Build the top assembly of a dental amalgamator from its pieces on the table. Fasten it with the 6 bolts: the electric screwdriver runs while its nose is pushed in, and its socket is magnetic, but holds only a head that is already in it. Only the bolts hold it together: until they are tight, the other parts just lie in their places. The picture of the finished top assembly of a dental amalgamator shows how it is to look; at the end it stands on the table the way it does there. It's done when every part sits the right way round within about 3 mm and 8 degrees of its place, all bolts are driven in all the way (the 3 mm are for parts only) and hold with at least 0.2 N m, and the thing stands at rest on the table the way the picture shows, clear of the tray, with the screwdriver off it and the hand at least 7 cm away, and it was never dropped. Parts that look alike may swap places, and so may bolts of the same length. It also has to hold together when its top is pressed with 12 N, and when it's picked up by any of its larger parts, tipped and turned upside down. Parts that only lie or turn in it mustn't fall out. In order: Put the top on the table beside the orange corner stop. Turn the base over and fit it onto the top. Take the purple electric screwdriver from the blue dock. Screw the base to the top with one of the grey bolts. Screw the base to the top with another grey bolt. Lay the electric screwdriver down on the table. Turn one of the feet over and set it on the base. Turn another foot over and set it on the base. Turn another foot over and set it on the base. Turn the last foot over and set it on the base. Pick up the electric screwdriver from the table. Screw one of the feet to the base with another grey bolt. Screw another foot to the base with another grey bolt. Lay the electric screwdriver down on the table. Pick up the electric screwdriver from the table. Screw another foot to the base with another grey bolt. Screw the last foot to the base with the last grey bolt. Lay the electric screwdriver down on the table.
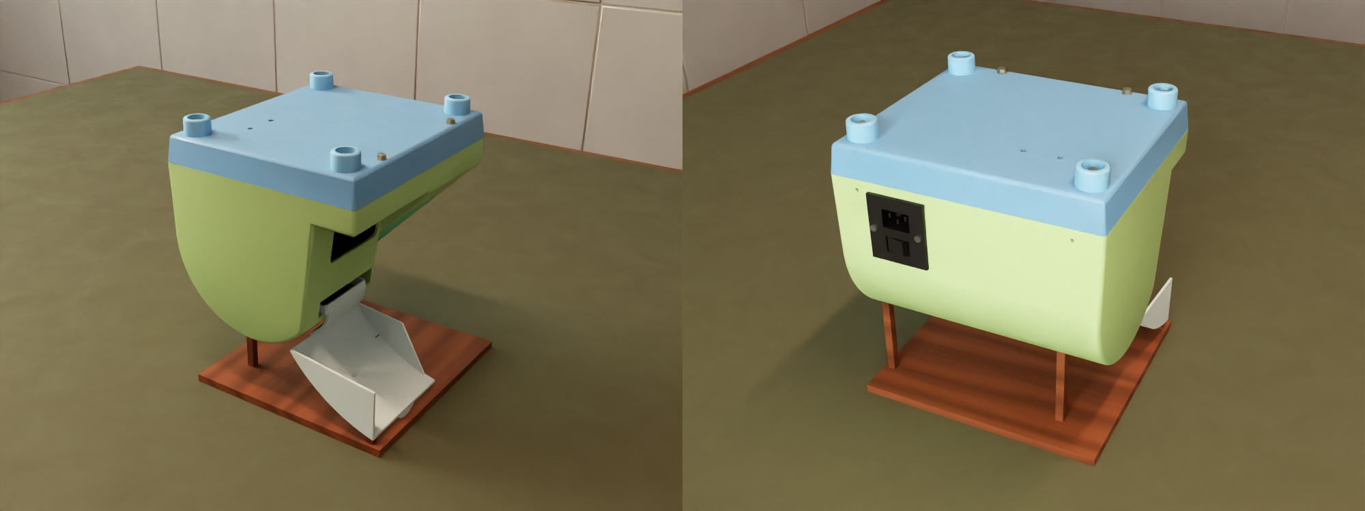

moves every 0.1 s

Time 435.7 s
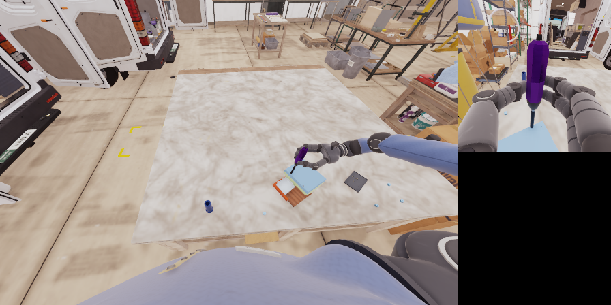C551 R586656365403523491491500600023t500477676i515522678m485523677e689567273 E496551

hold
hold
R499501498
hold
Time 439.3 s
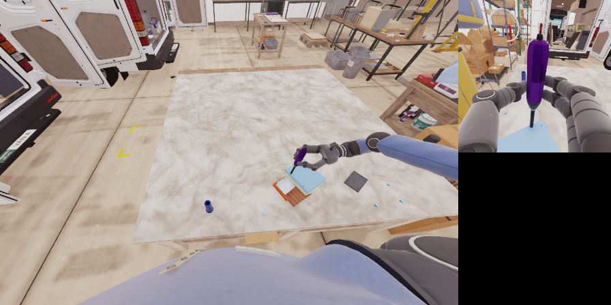C551 R586657366403523491491500600023t500477676i515522677m485523677e688575271 E496551

hold
hold
R500503498
hold
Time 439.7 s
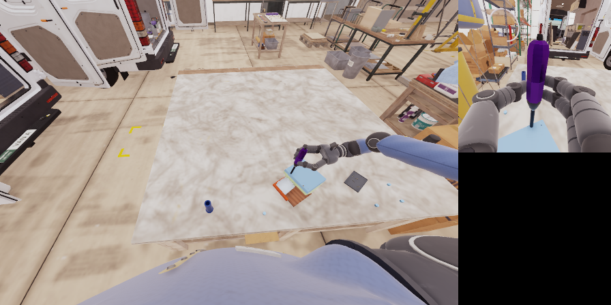C551 R586657366403523491491500600023t500477676i515522677m485523677e688575272 E496551

R499503498
hold
Rt500525489i500474489m500474489
Ri500476490m500476490
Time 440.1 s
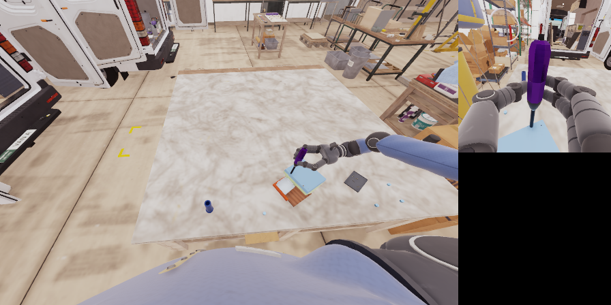C551 R586657366403523491491500600023t500478675i515523678m485524677e688575272 E496551

R499503498m500476491
Rt500527488i500477491m500477491
hold
R499504498
hold
R499503498
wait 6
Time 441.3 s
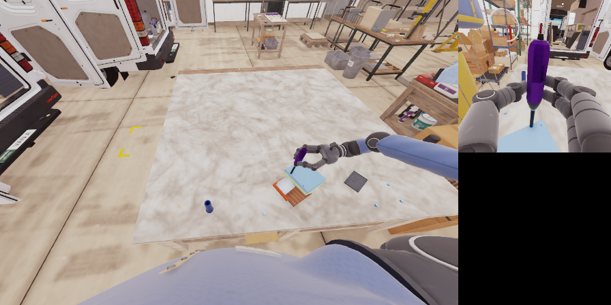C551 R586657366403523491491500600023t500478676i515522677m485523677e688575272 E496551

Re495536490
hold
R500503496500500500500
R502502495501500501500t500528487m500479493
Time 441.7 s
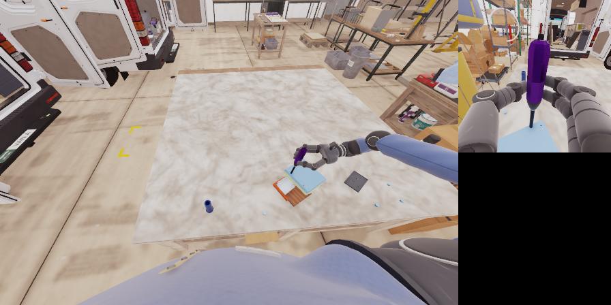C551 R586657366403523491491500600023t500478676i515522677m485523677e688582270 E496551

R502501494502500502500
R503500493504500503500
R505501490506500505500m500478492
R506502488508500507500
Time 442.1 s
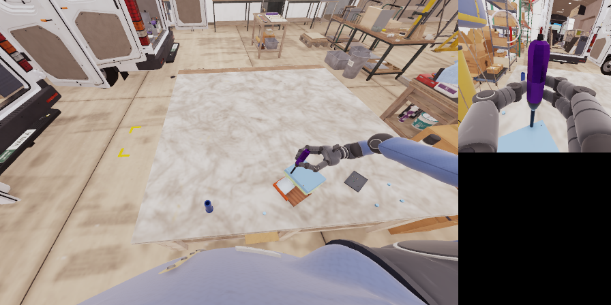C551 R588657363402519492491494599023t500478676i515522677m485524677e688581266 E496551

R507503486509500508500
R508504485510501508500
R508504486510501508500
R509505486510500508500
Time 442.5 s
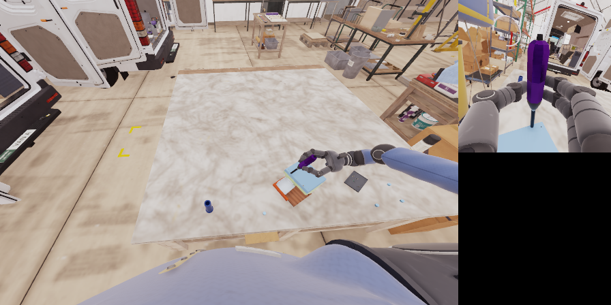C551 R591658359401509494493478597023t500478676i515522677m485524677e689579262 E496551

R509506486510500508500
R508506487509500508500
R506505488508500507500i500478492
R505503490507500506500
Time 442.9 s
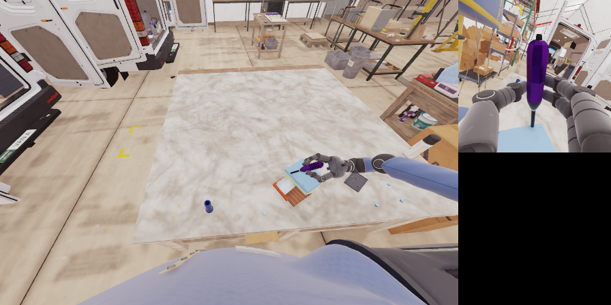C551 R595660354400499495496464593023t500478676i515522677m485524677e689581260 E496551

R504499492
R502494494501500502500
R502489494
R502487494
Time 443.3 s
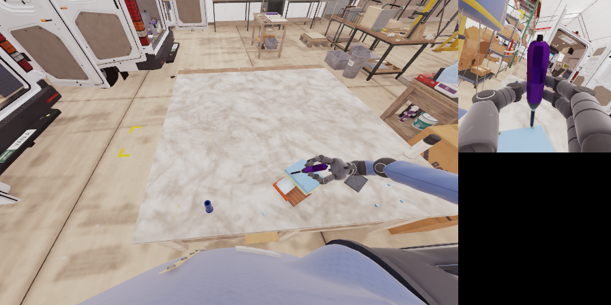C551 R597658351400495495497461592022t500478676i515522677m485524677e689579258 E496551

R502489494
R501492495
hold
Ri500479492
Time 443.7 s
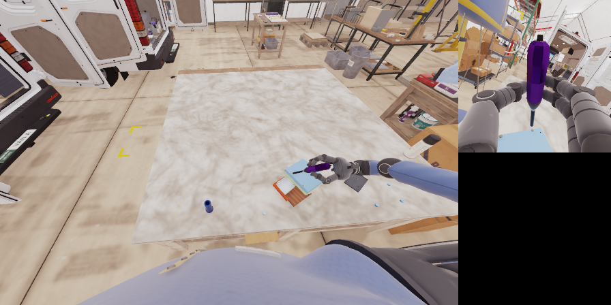C551 R598655350400495495497461592022t500478676i515522677m485524677e690576257 E496551

hold
hold
hold
hold
hold
hold
hold
hold
hold
hold
hold
hold
hold
hold
hold
hold
hold
hold
Rm500477492
hold
hold
hold
hold
hold
hold
hold
hold
hold
hold
hold
hold
Rm500477491
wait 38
R499497498
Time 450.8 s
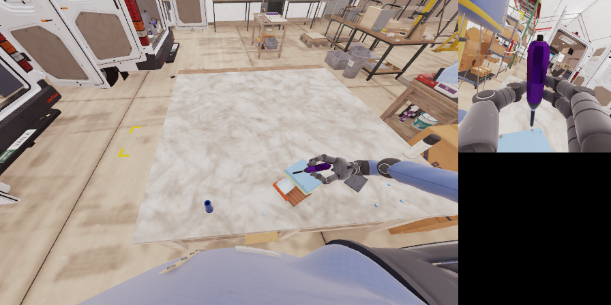C551 R598655350400495495497461592022t500478676i515522677m485524677e690576257 E496551

R499494499501500499500
R499492500501501498500
R500490504503502496500
R503489508505504494500
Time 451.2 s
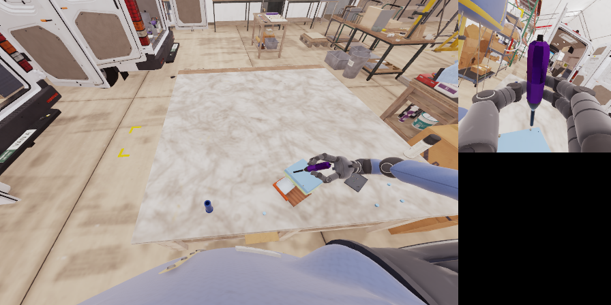C551 R598654351400498496497459591022t500478676i515522677m485524677e691573256 E496551

R509490514508506490500
R515494519509508486500i500480493
R520500525511509481500
R524506529513509478500
